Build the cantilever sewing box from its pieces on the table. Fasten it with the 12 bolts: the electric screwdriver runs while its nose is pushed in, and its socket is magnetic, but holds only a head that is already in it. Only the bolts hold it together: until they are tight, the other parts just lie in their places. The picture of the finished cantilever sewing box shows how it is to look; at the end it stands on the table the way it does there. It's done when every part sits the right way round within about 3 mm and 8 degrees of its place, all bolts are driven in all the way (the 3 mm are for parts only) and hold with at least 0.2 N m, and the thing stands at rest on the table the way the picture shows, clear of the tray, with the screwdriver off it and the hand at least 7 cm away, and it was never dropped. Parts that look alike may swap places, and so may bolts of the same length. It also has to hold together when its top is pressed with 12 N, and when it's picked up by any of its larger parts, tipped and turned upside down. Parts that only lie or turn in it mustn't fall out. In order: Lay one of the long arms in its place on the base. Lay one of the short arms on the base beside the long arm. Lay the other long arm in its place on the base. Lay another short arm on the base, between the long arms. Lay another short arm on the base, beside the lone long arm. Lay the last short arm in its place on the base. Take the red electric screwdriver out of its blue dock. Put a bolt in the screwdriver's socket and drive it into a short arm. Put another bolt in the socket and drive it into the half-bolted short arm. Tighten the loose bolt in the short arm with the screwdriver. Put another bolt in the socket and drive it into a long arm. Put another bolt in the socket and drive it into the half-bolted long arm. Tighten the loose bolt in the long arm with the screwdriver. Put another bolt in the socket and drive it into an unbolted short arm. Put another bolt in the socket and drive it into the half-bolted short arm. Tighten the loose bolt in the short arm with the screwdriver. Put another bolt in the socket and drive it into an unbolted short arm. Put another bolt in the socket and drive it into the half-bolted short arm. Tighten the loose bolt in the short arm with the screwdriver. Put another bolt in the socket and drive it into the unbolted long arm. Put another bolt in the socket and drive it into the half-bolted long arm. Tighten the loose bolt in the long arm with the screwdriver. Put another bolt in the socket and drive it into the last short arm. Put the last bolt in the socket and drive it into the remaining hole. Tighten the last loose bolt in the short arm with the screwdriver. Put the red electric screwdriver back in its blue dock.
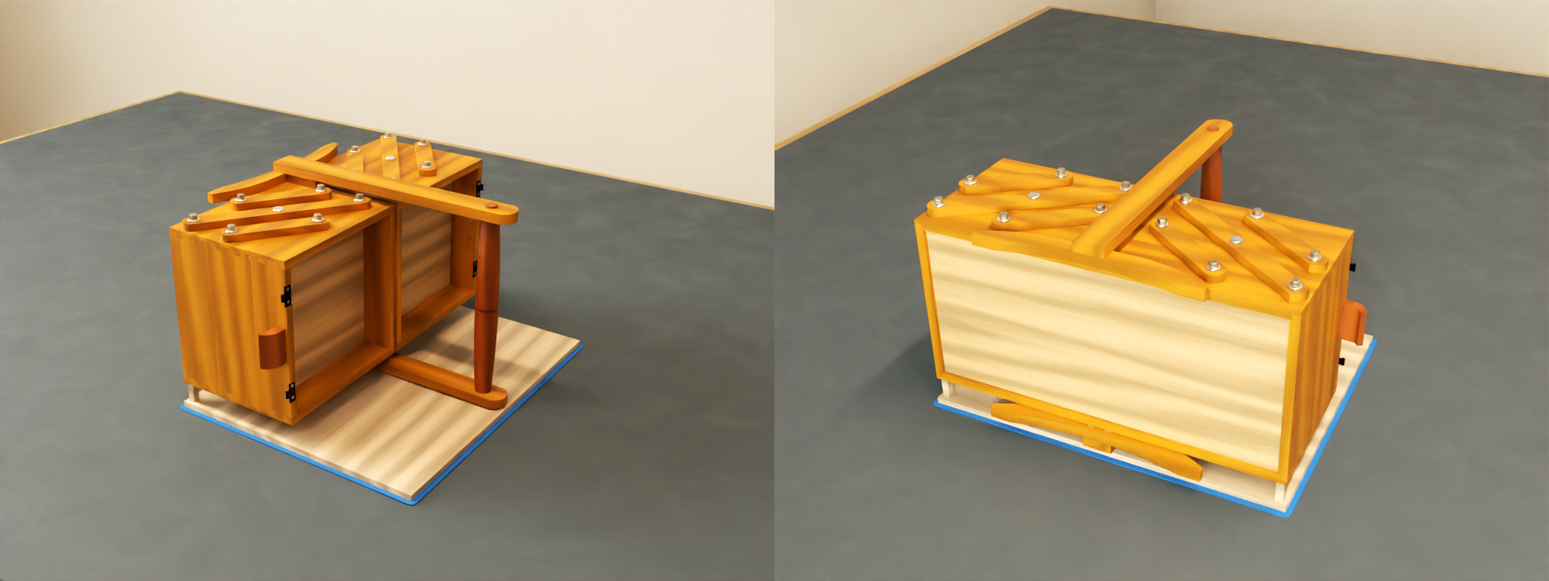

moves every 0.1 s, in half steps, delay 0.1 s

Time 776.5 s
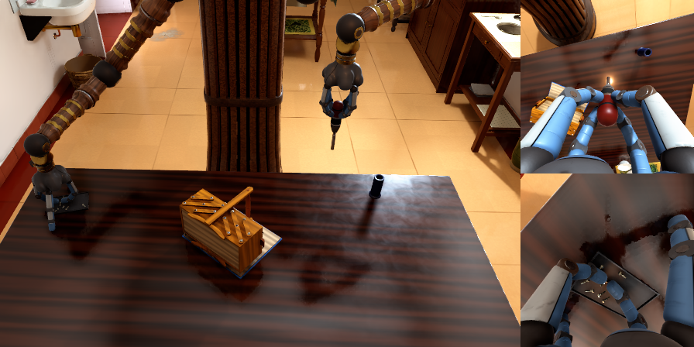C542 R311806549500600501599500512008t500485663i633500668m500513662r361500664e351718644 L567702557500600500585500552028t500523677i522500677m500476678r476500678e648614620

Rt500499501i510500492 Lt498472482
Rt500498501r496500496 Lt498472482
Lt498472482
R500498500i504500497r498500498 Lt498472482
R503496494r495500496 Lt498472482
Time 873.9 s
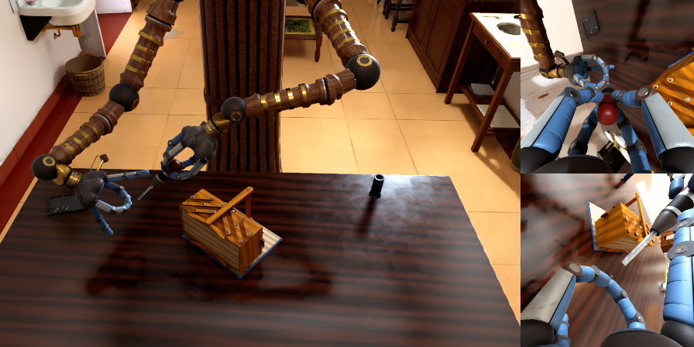C542 R395766506584554495506482402000t500493662i641500662m500507662r362500664e376721607 L431731515427566481543565562028t500523677i522500677m500476678r476500678e581665557

Lt497472482
R503498503 Lt497472482
R503498503 L503496503t497472482
Lt497472482
Lt497472482
Lt497472482
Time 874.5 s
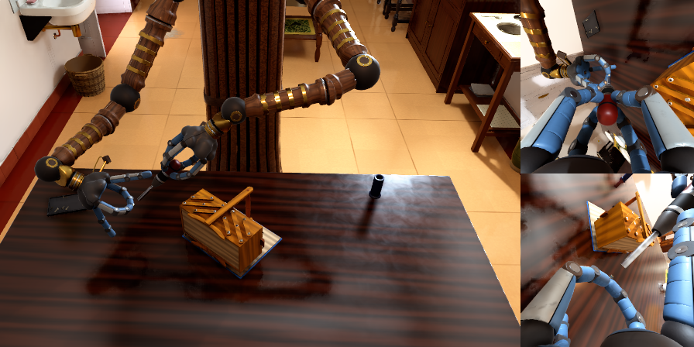C542 R396767506584554495506481402000t500493662i641500662m500507662r362500664e377722607 L431731515427566481543565562028t500523677i522500677m500476678r476500678e581665557

Lt497472482
Lt497472482
Lt497472482
Lt497472482
Lt497472482
Lt497472482
Lt497472482
Lt497472482
Lt497472482
Lt497472482
Lt497472482
Lt497472482i466500476
Lt497472482
Lt497472482
Lt497472482
Rm499496497 Lt497472482
Lt497472482
Lt497472482
Lt497472482
Lt497472482
Lt497472482
Lt497472482
Lt497472482
Lt497472482
Lt497472482
Lt497472482
Lt497472482
Lt497472482
Lt497472482
Lt497472482
Lt497472482
Lt497472482
Lt497472482
Lt497472482
Lt497472482
Lt497472482
Lt497472482
L497502503t497472482
L492508503t497472482e484502496
L487510502t497472482
L487508502t497472482
L490508502t497472482
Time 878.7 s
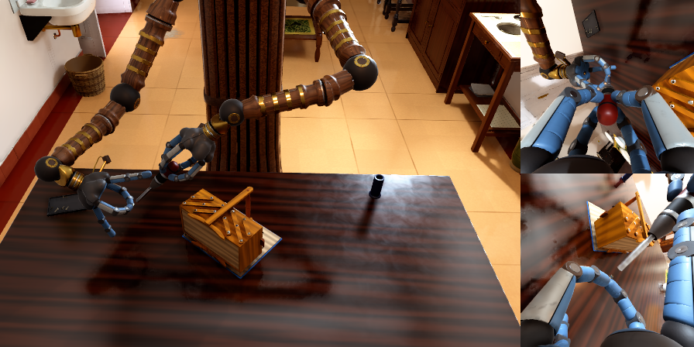C542 R396767506584554495506481402000t500493662i641500662m500507662r362500664e377721607 L429733515427566481543565562028t500523677i522500677m500476678r476500678e579666557

L494504500t497472482
L499500501t497472482
Lt497472482
Lt497472482
Lt497472482
Lt497472482
Lt497472482
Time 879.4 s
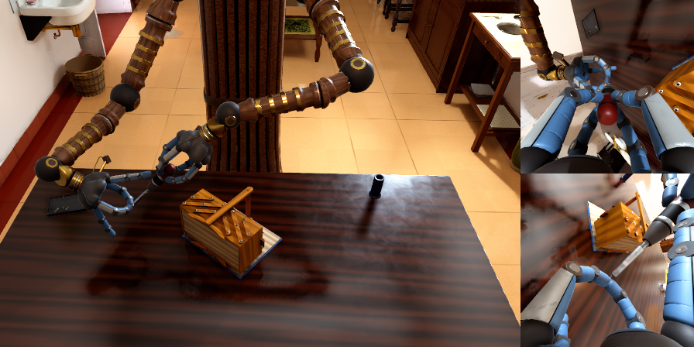C542 R396767506584554495506481402000t500493662i641500662m500507662r362500664e377721607 L427735515427566481543565562028t500523677i522500677m500476678r476500678e577667556

Lt497472482
Lt497472482
Lt497472482m500543468
Lt497472482
Lt497472482
Lt497472482m499543468
Lt497472482
Lt497472482
Lt497472482
Lt497472482
Lt497472482
Lt497472482
Lt497472482
Lt497472482
Lt497472482
Lt497472482
Lt497472482
Lt497472482
Lt497472482
Lt497472482
Lt497472482
Lt497472482
Lt497472482
L500498503t497472482
L499502501t497472482
L497502503t497472482
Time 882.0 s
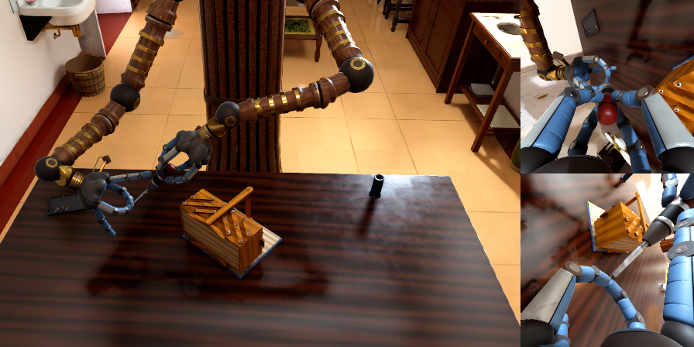C542 R396767506584554495506481402000t500493662i641500662m500507662r362500664e377721607 L427735515427566481543565562028t500523677i522500677m501476678r476500678e577667556

L499500504t497472482
Rm500496497 L500500503496504502500t497472482
L501498501486514498500t497472482
R503496503 L504496501477522495500t497472482r540500472
L501496501474524495500t497472482e490460485
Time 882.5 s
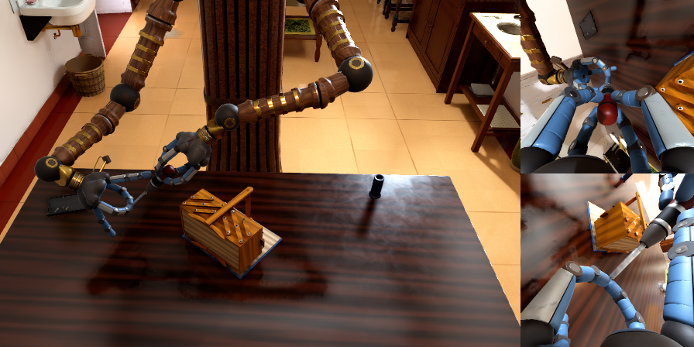C542 R396767506584554495506481402000t500493662i641500662m499507662r362500664e377721607 L426736514427566482548569554028t500523677i522500677m501476678r476500678e576666556

L503498503474524495500t497472482
Rt500503498m501495497 L503496503474526493500t497472482
Rt500504497i499500500m501494496r501500501 L503496503476526494500t497472482
Ri499500501m501494495 L501496501474524495500t497472482
Rt500503498m501496497 L502496504474524495500t497472482
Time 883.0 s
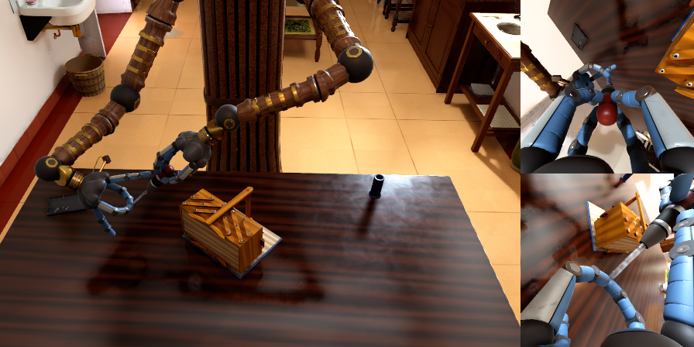C542 R396767506584554495506481402000t500493662i640500663m499507662r362500664e377722607 L426736514427566484562575523028t500523677i522500677m501476678r476500678e574656552

Ri497500502 L502496504476526494500t497472482
Ri500500499r499500500 L501496501474524493500t497472482
Rt500504497i501500499m501495496 L500496503474524495500t497472482
Ri498500501m501494496r501500500 L502498504474526495500t497472482e478464491
Ri496500503m501493495r499500499 L503496503476524494500t497472482
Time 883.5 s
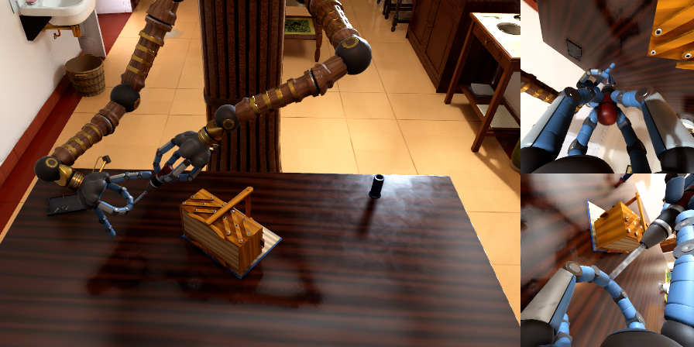C542 R396767506584554495506481402000t500493662i640500662m500507663r362500664e377722607 L426736514427566485568572489028t500523677i522500677m501476678r476500678e570648550

Rt500503498m501496497r499500499 L503496503476524494500t497472482
Rt500504497i499500501m501495496r501500500 L502496504474526495500t497472482
L502498504473524494500t497472482e477474495
Rt500505496m501493495r502500501e495492493 L502496504474524493500t497472482e477474495
Ri499500501m501493494r501500501 L502496504480520495500t497472482
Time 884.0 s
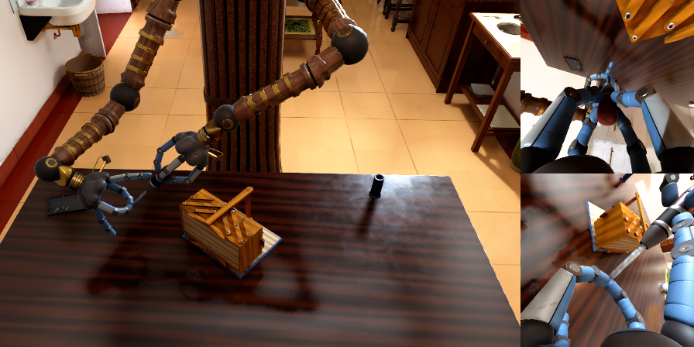C542 R396766506584554495506481402000t500493663i637500665m500507663r364500665e377721607 L426735514428568486566561456028t500523677i522500677m501476678r476500678e566639549

Rt500506496i498500501m501492494 L500500506490510499500t497472482
Rt500504497m501495496 Lt497472482
Rm501494496 Lt497472482
Rt500505496m501493494 L503498506500500500500t497472482
Rm501492494 Lt497472482
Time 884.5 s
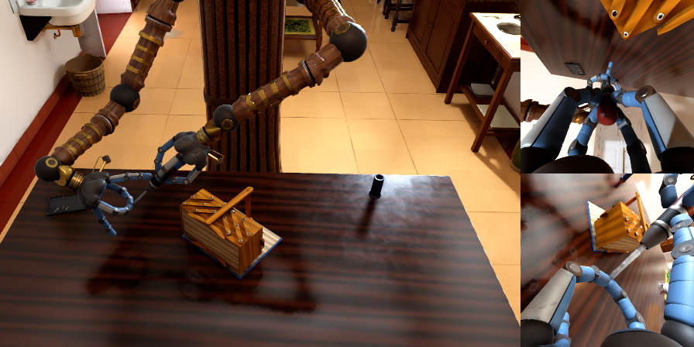C542 R396767506584554495506481402000t500493663i634500666m500507663r365500666e376722607 L426736513428568487563557447028t500523677i522500677m501476678r476500678e565637548

Rt500506495m501491493r501500501 Lt497472482
Ri499500501 Lt497472482
Rt500507495m501490492r502500501 Lt497472482
Rt500507494i498500501m501489491r502500501 Lt497472482m498543468
Rt500508494i498500501r502500501 Lt497472482
Rt500508493i498500501m501487490 Lt497472482
Ri498500501m501487489r502500501 Lt497472482
Rt500509492i498500502m501486488r502500502 Lt497472482
Ri498500502m501485488r502500502 Lt497472482
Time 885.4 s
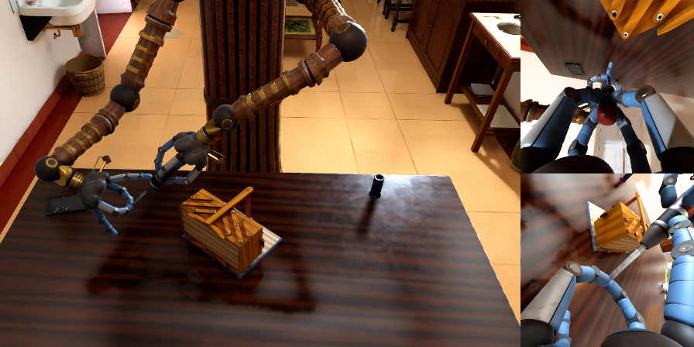C542 R396767506584554495506481402000t500493663i632500668m500507663r369500668e376722607 L426736513428568487563557447028t500523677i522500677m501476678r476500678e564636548

Rt500510492i497500502m501485487r502500502 Lt497472482
Rt500510491i497500502m501484486r503500501 Lt497472482
Rt500508493m501487489r501500500 Lt497472482
Rt500506495i499500501m501491493r499500499 Lt497472482
Rt500503497i501500500m501495496r496500498 Lt497472482
Ri503500498r494500497 Lt497472482
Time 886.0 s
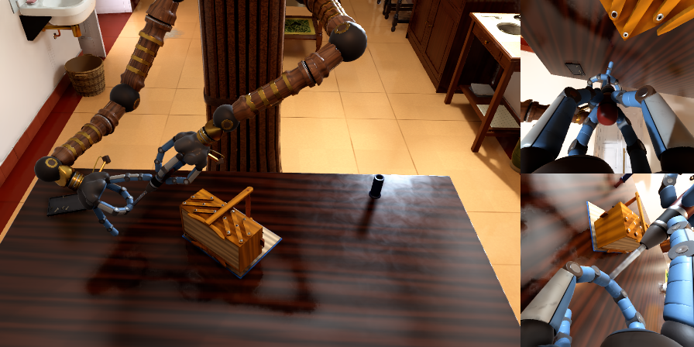C542 R396767506584554495506481402000t500493663i632500669m500507663r371500670e376722607 L426736513428568487563557447028t500523677i522500677m501476678r476500678e564636548

Ri504500497r494500496 L500498506506492503500t497472482
Ri504500497r496500497 L500498506517484505500t497472482
Rt500504497m501494496r497500497 L502498507521478506500t497472482
Rm501494495r499500499 L502498504523476508500t497472482
Rt500505496m501493494 L502498507526476507500t497472482
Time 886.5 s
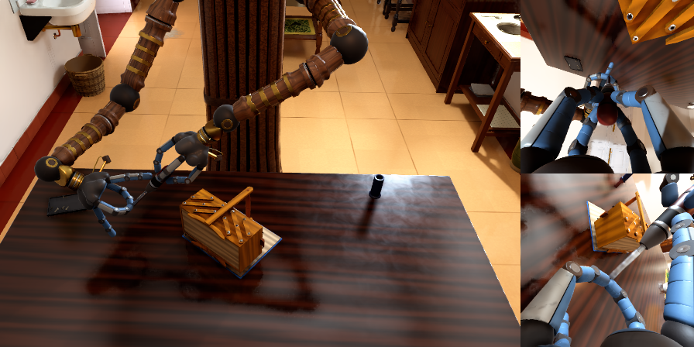C542 R396767506584554495506481402000t500493663i636500666m500507663r363500665e376722607 L426736514428568486567564463028t500523677i522500677m501476678r476500678e566639549

Ri499500500m501492494r501500501 L503500506526474507500t497472482
Rt500506495i499500501m501491493r502500501 L500498506523474508500t497472482
Ri498500501r502500502 L500498506524476506500t497472482
Rt500507495m502490492r502500502 L502498504519482506500t497472482
R503498503t500506495i498500501m501491493r502500501 L502500504512488505500t497472482
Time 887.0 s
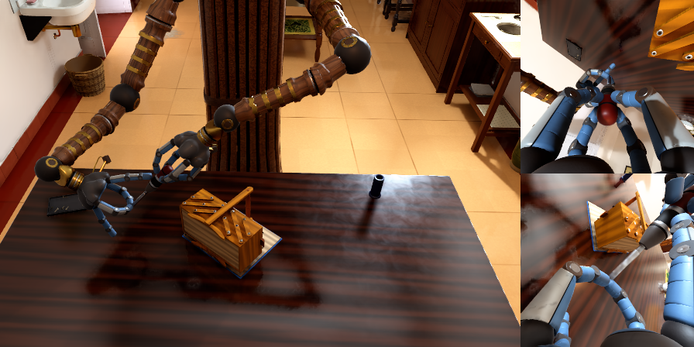C542 R396767506584554495506481402000t500493663i634500667m500507663r365500666e376722607 L426736514427567485568573496028t500523677i522500677m501476678r476500678e570647550

Rt500502498i501500500m501496497r501500500 L502498504507494504500t497472482
Rt500499500i502500499m500501500r499500499 Lt497472482
Rt500499500 Lt497472482
Rt500498500m500502500 Lt497472482
Rt500497500m500503500 Lt497472482
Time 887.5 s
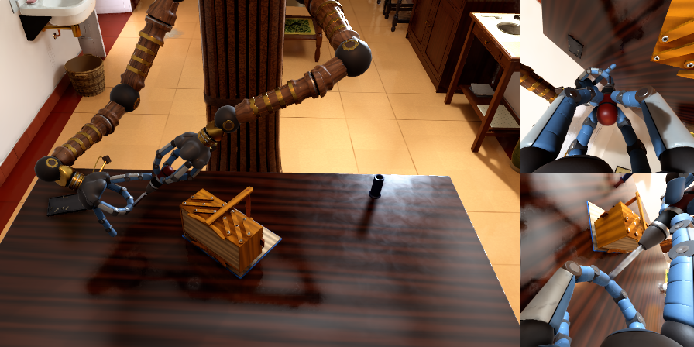C542 R396767506584554495506481402000t500492663i635500666m500508663r365500666e376722607 L426736514427566485567574502028t500523677i522500677m500476678r476500678e571650551

Rt500495500i501500499m500505500r499500499 Lt497472482
Rt500493500i505500496m500506500r494500496 Lt497472482
Rt500495500i508500494r492500494 Lt497472482
Rt500499500i508500494r493500494 Lt497472482
Ri505500496r496500496 Lt497472482
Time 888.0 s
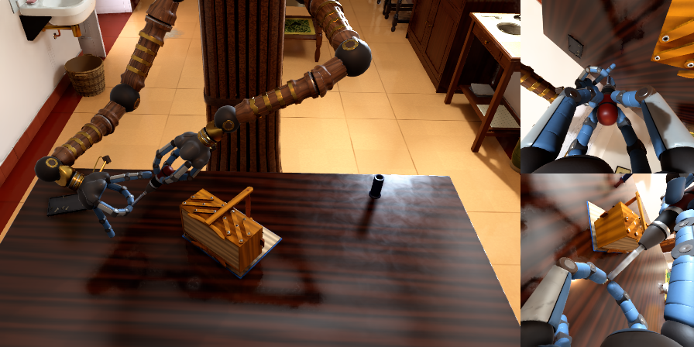C542 R396767506584554495506481402011t500484663i642500661m500514662r358500661e376722607 L426736514427566485567574502028t500523677i522500677m500476678r476500678e571650551

Ri502500498r495500496 Lt497472482
R500496503r497500497 Lt497472482
R492492503i501500499r495500496 Lt497472482
R479486505i503500497 Lt497472482
R465488511497498506500 L517494505t497472482
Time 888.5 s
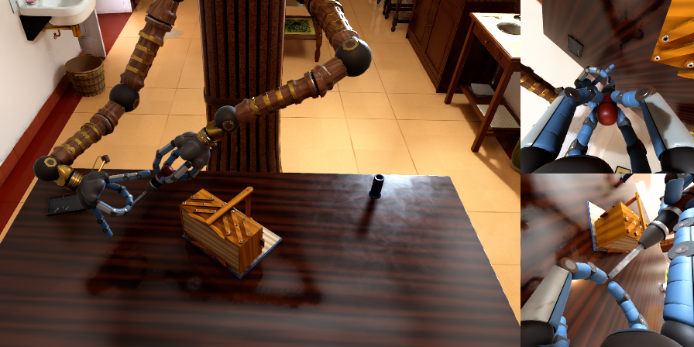C542 R394766506584554495506481402010t500485663i643500660m500515663r355500659e376722607 L426736514427566485567574502028t500523677i522500677m500476678r476500678e571650551

R451494517495498512500 L534490504t497472482e521486503
R437504526494496519500i504500496 L550480499497504492500t497472482
R426514535494492524500 L558468494495508482500t497472482
R418518539493490529500 L563454482493514472500t497472482
R414522537491490530500 L563444474491522462500t497472482m499543468
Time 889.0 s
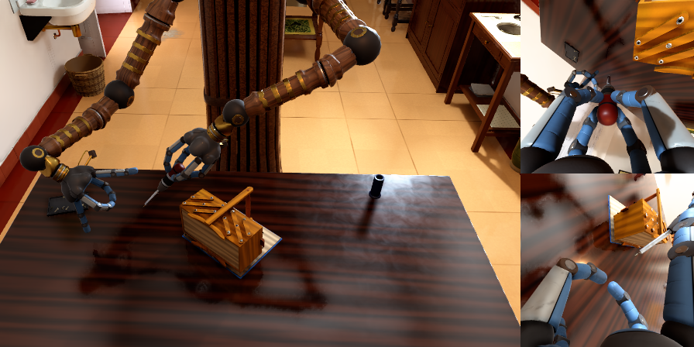C542 R377768513575566495514477404010t500485662i643500660m500515663r354500658e371720610 L437732512433572486573568498028t500523677i522500677m500476678r476500678e576641551

R417524537491488533500 L560438471494526456500t497472482
R418522539491486536500 L557440471495526455500t497472482e463434496
R418520539493484537500e474494525 L557444471497528456500t497472482
R418520539494484538500 L558446469498530458500t497472482
R418520539494484538500 L562456468501530457500t497472482
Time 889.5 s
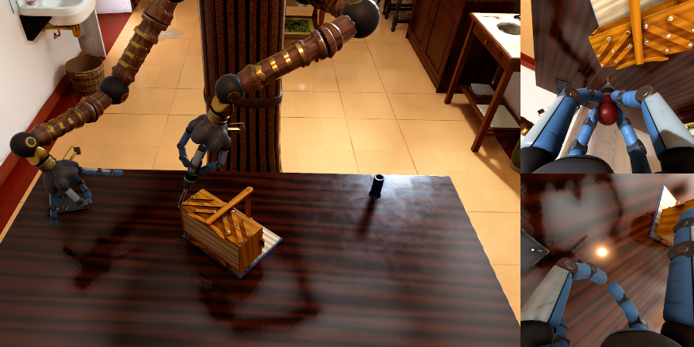C542 R352775522551586497533477409010t500485662i643500660m500515663r354500658e364720618 L454718504464593495590534474028t500523677i522500677m501476678r476500678e571620551

R419520537496482540500 L564466466503526462500t497472482e443476494
R419522537497482538500 L560474468503522467500t497472482
R418522539497484535500 L555480470503520473500t497472482
R422522537498484531500e485494525 L544498478503516479500t497472482
R426522535501486528500 L533514487502510486500t497472482
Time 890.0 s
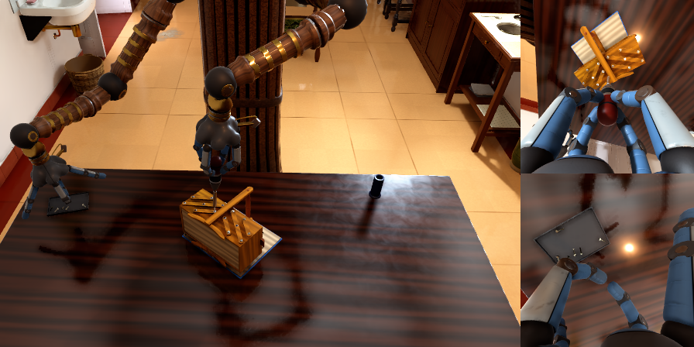C542 R328783532520598498554488417010t500485662i643500660m500515663r354500658e360721627 L471712495492600502589508455028t500523677i522499677m500476678r476500678e561613550

R433520531501490525500 L520520496502506491500t497472482
R442516528499492521500 L510516501t497472482
R456518522499494516500 L503508503499500499500t497472482e484506496
R472524515500494511500 Lt497472482
R486524509 Lt497472482
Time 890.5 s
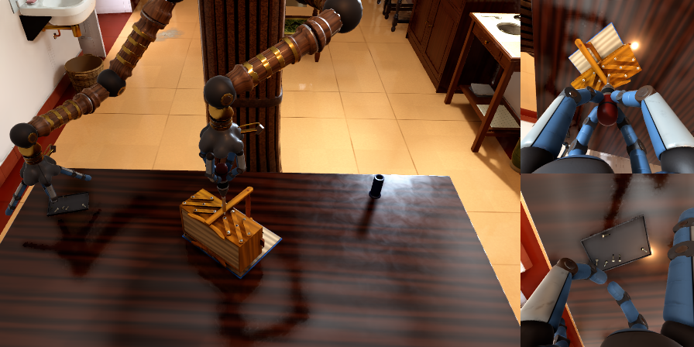C542 R311789539502600500563499422010t500485662i643500660m500515663r354500658e358721633 L474716493498600504587504452028t500523677i522499677m501476678r476500678e558615549

R497520503500500503500 Lt497472482
R503512500 Lt497472482
Lt497472482
Lt497472482
Lt497472482
Lt497472482
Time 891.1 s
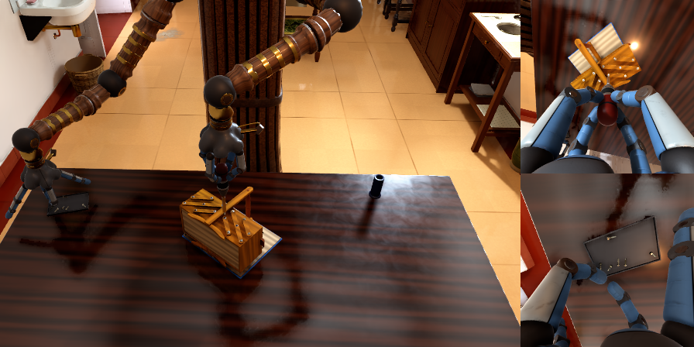C542 R309793540500600500563500423010t500485662i643500660m500515663r354500658e358721633 L474716494498600504587503452028t500523677i522499677m501476678r476500678e558615549

Lt497472482
Lt497472482
Lt497472482
Lt497472482
Lt497472482
Lt497472482
Lt497472482
Lt497472482
Lt497472482
Lt497472482
Lt497472482
Lt497472482
Lt497472482
Lt497472482
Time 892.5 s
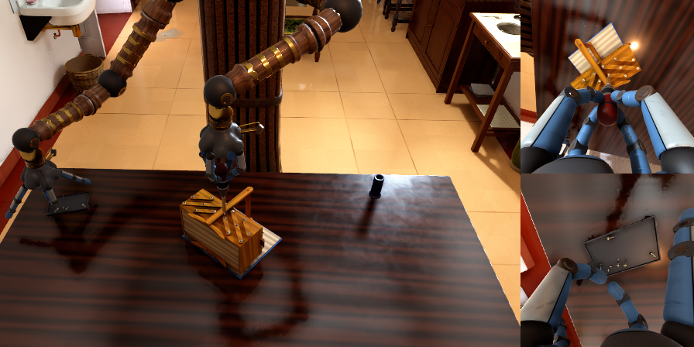C542 R309793540500600500563500423010t500485662i643500660m500515663r354500658e358721633 L474716494498600504587503452028t500523677i522499677m501476678r476500678e558615549

Lt497472482
Lt497472482
Lt497472482
Lt497472482
Lt497472482
Lt497472482
Lt497472482
Lt497472482
Lt497472482
Lt497472482
Lt497472482
Lt497472482
Lt497472482
Lt497472482
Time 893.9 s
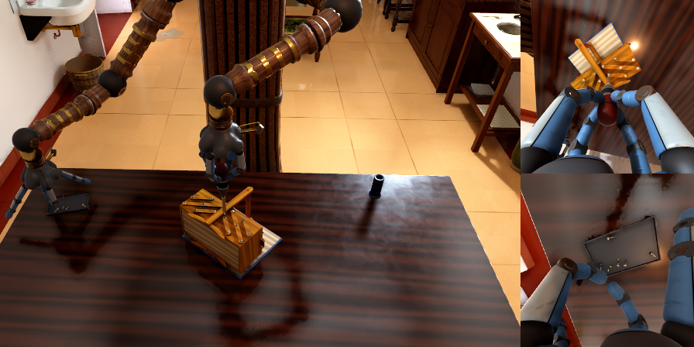C542 R309793540500600500563500423010t500485662i643500660m500515663r354500658e358721633 L474716494498600504587503452028t500523677i522499677m501476678r476500678e558615549

Lt497472482
Lt497472482
Lt497472482
Lt497472482
Lt497472482
Lt497472482
Lt497472482
Lt497472482
Lt497472482
Lt497472482
Lt497472482
Lt497472482
Lt497472482
Lt497472482
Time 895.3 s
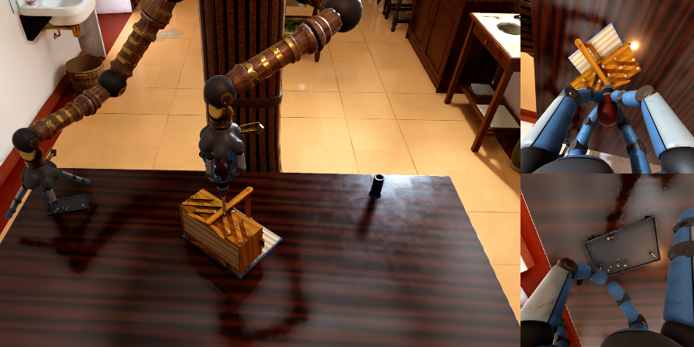C542 R309793540500600500563500423010t500485662i643500660m500515663r354500658e358721633 L474716494498600504587503452028t500523677i522500677m501476678r476500678e558615549

Lt497472482i466501476
Lt497472482r540501472
Lt497472482
Lt497472482
Lt497472482
Lt497472482
Lt497472482
Lt497472482
Lt497472482
Lt497472482
Lt497472482
Lt497472482
Lt497472482
Lt497472482
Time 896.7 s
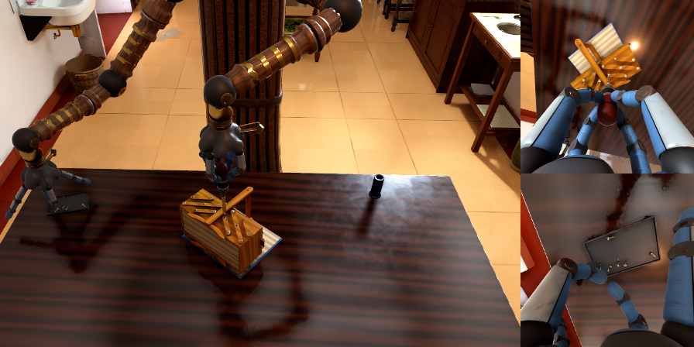C542 R309793540500600500563500423010t500485662i643500660m500515663r354500658e358721633 L474716494498600504587503452028t500523677i522500677m500476678r476500678e558615549

L502498504t497472482
L503502503t497472482
L501506501t497472482
L501506501t497472482
L503506503t497472482
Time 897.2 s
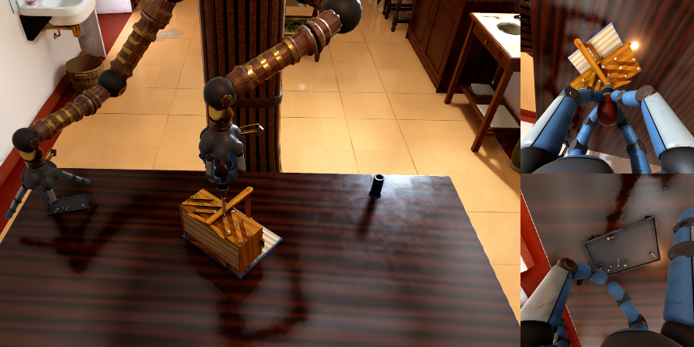C542 R309793540500600500563500423010t500485662i643500660m500515663r354500658e358721633 L474718493498600504587503452028t500523677i522500677m500476678r476500678e558616549

L503506503t497472482
Lt497472482
L502498504t497472482
Lt497472482
Lt497472482
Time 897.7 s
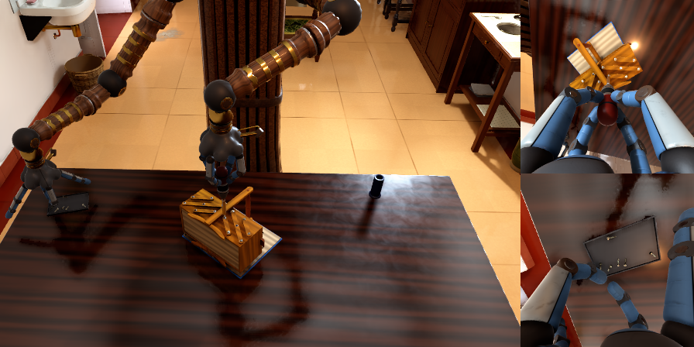C542 R309793540500600500563500423010t500485662i643500660m500515663r354500658e358721633 L474719494498600504587503452028t500523677i522500677m500476678r476500678e557617549

Lt497472482
Lt497472482
Lt497472482
Lt497472482
Lt497472482
Lt497472482
Lt497472482
Lt497472482
Lt497472482
Lt497472482
Lt497472482
Lt497472482
Lt497472482
Lt497472482
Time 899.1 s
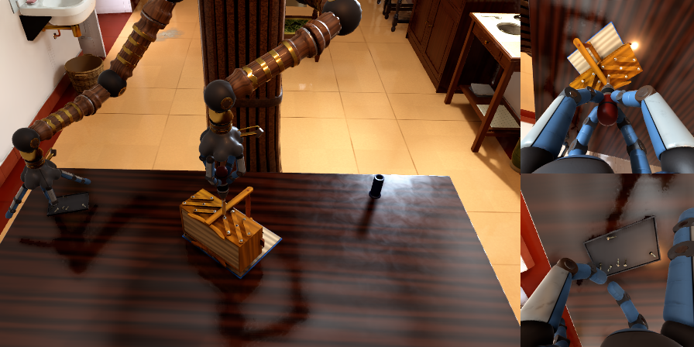C542 R309793540500600500563500423010t500485662i643500660m500515663r354500658e358721633 L474719494498600504587503452028t500523677i522500677m500476678r476500678e557617549

Lt497472482
Lt497472482
Lt497472482
Lt497472482
Lt497472482
Lt497472482
Lt497472482
Lt497472482
Lt497472482
Lt497472482
Lt497472482
Lt497472481
L501498501t497472481
L503502500t497472482
L503504503t497472482
Lt497472482
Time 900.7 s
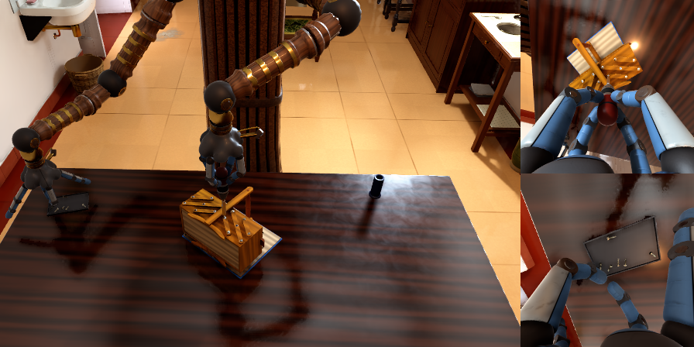C542 R309793540500600500563500423010t500485662i643500660m500515663r354500658e358721633 L474720493498600504587503452028t500523677i522500677m500476678r476500678e557617549

L503498503t497472481
L503498503t497472481
Lt497472482
L503500503t497472482
L501500501t497472481
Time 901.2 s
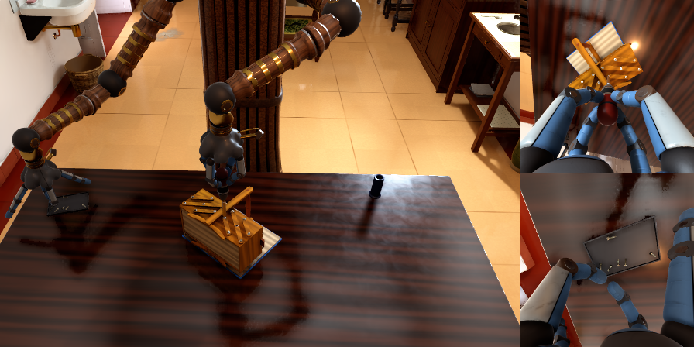C542 R309793540500600500563500423010t500485662i643500660m500515663r354500658e358721633 L474721493498600504587503452028t500523677i522500677m500476678r476500678e557618549

L501500501t497472481
L503500503t497472481
L503502503t497472482
Lt497472482
L503500503t497472482
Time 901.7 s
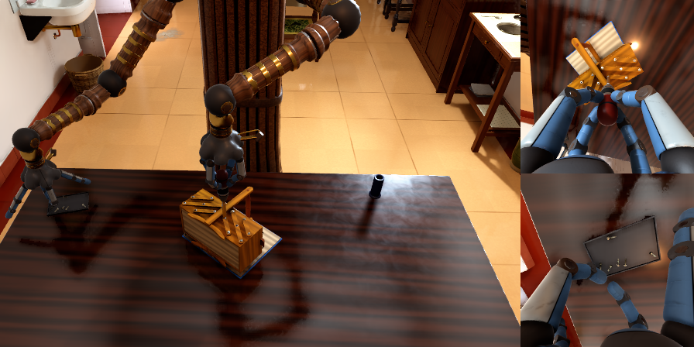C542 R309793540500600500563500423010t500485662i643500660m500515663r354500658e358721633 L474722493498600504587503452028t500523677i522500677m500476678r476500678e557619548

Lt497472482
Lt497472482
Lt497472482
Lt497472482
Lt497472482
Lt497472482
Lt497472482
Lt497472482
Lt497472482
Lt497472482
Lt497472482
Lt497472482m499542469
Lt497472482
Lt497472482
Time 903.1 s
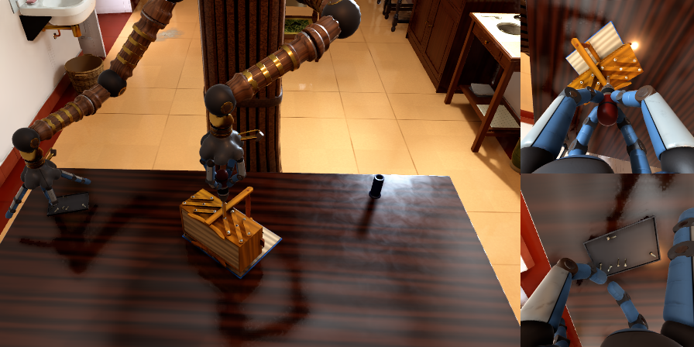C542 R309793540500600500563500423010t500485662i643500660m500515663r354500658e358721633 L474722493498600504587503452028t500523677i522500677m500476678r476500678e557619548

Lt497472482
Lt497472482
Lt497472482
Lt497472482
Lt497472482
Lt497472482
Lt497472482
Lt497472482
Lt497472482
Lt497472482
Lt497472482
Lt497472482
Lt497472482
Lt497472482
Lt497472482
Lt497472482
L500496503t497472482
L500492503t497472482
L502490504t497472482e489498500
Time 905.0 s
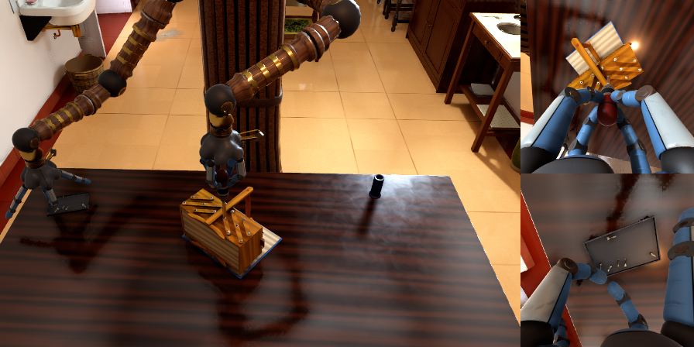C542 R309793540500600500563500423010t500485662i643500660m500515663r354500658e358721633 L474722493498600504587503452028t500523677i522500677m500476678r476500678e557619548

Re493494496 Lt497472482
Lt497472482
Lt497472481
L503500503t497472482
Lt497472482
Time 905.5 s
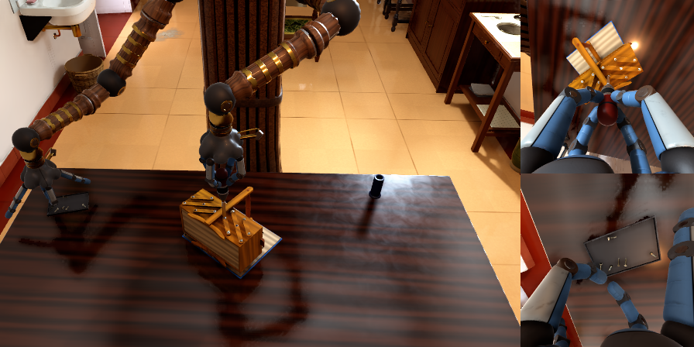C542 R309793540500600500563500422010t500485662i643500660m500515663r354500658e358721633 L474722494498600504587503452028t500523677i522500677m500476678r476500678e557617549

Lt497472482
Lt497472482
Lt497472481
Lt497472481
Lt497472482
Lt497472482
Lt497472482
Lt497472481
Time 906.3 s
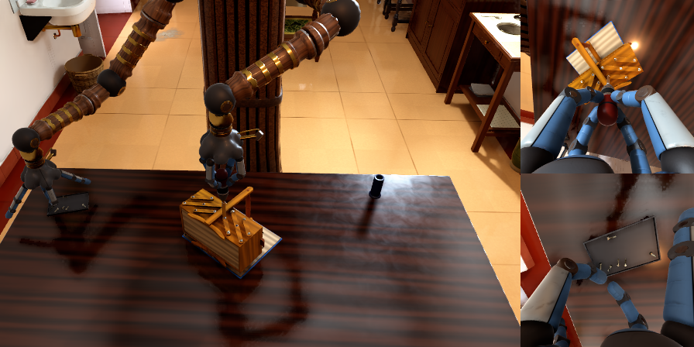C542 R309793540500600500563500423010t500485662i643500660m500515663r354500658e358721633 L474722493498600504587503452028t500523677i522500677m500476678r476500678e557617549

Lt497472481
Lt497472482
Lt497472482
Lt497472482
Lt497472481
Lt497472481
Lt497472481
Lt497472482
Lt497472482
Lt497472482
Lt497472481
Lt497472481
Lt497472481
Lt497472482
Lt497472482
Lt497472482
Lt497472481
Lt497472481
Lt497472481
Lt497472482
Lt497472482
Lt497472481
Lt497472481
Lt497472481
Lt497472482
Lt497472482
Lt497472481
Lt497472481
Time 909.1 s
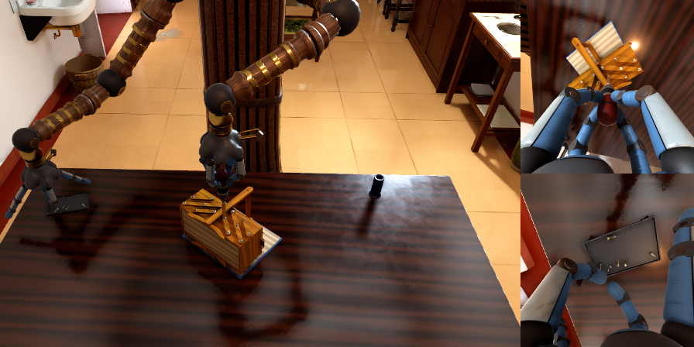C542 R309793540500600500563500423010t500485662i643500660m500515663r354500658e358721633 L474722493498600504587503452028t500523677i522500677m500476678r476500678e557618549

Lt497472481
Lt497472481
Lt497472482
Lt497472482
Lt497472482
Lt497472481
Lt497472481
Lt497472482
Lt497472482
Lt497472482
Lt497472481
Lt497472481
L503502503t497472482
L503506503t497472482
L503504503t497472482
Lt497472482
Lt497472482
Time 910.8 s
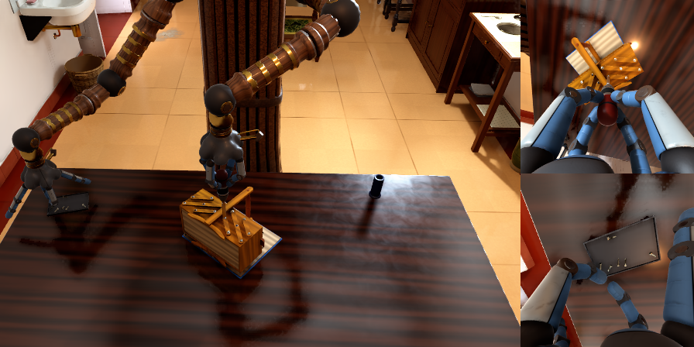C542 R309793540500600500563500423010t500485662i643500660m500515663r354500658e358721633 L474722493498600503587503452028t500523677i522500677m500476678r476500678e557618548

Lt497472482
Lt497472482
Lt497472482
Lt497472482
Lt497472482
Lt497472482
Lt497472482
Lt497472482
Lt497472482
Lt497472482
Lt497472482
Lt497472482
Lt497472482
Lt497472482
Lt497472482
Lt497472482
Lt497472482
Lt497472482
Lt497472482
Lt497472482
Lt497472482
Lt497472482
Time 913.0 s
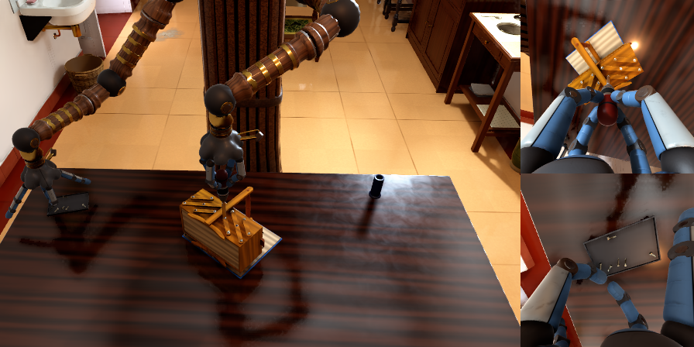C542 R309793540500600500563500423010t500485662i643500660m500515663r354500658e358721633 L474722493498600503587503452028t500523677i522500677m500476678r476500678e557618548

Lt497472482
Lt497472482
Lt497472482
L503498503t497472482
L503494503t497472482
L503494503t497472481
Lt497472481
Lt497472481
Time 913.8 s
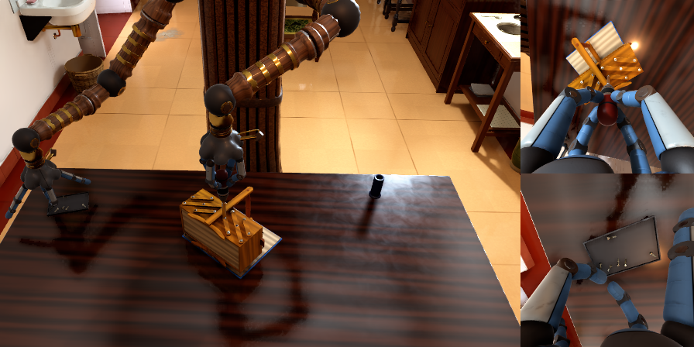C542 R309793540500600500563500423010t500485662i643500660m500515663r354500658e358721633 L474722493498600504587503452028t500523677i522500677m500476678r476500678e557618548

Lt497472482
Lt497472482
Lt497472481
Lt497472481
Lt497472481
Lt497472482
Lt497472482
Lt497472481
Lt497472481
Lt497472481
Lt497472482
Lt497472482
Lt497472481
Lt497472481
Lt497472481
Lt497472482
Lt497472482
Lt497472481i466502476
Lt497472481
Lt497472482
Lt497472482
Lt497472482
Lt497472482
Lt497472482
Lt497472482
Lt497472482
Lt497472482
Lt497472482
Lt497472482
Lt497472482
Lt497472482
Lt497472482
Lt497472482
Lt497472482
Lt497472482
Lt497472482i466501477
Lt497472482
Lt497472482
Lt497472481
Lt497472481
Lt497472482
Lt497472482
Lt497472482
Lt497472482
L503498503t497472482
L506500503t497472482
L506500503t497472482
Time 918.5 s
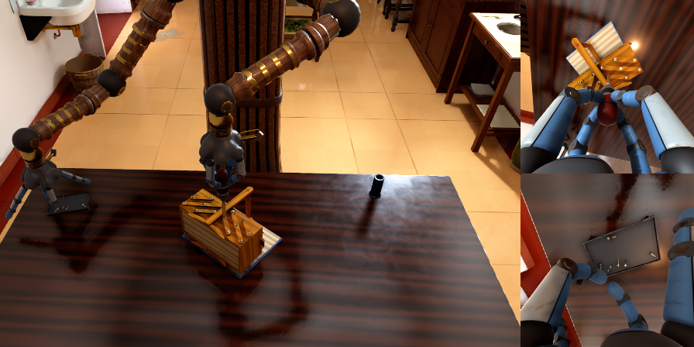C542 R309793540500600500563500423010t500485662i643500660m500515663r354500658e358721633 L474722493498600504587503452028t500523677i522500677m501476678r476500678e557618548

Lt497472482
Lt497472482m499542470
Lt497472482
Lt497472482
Lt497472482
Lt497472482
Lt497472482
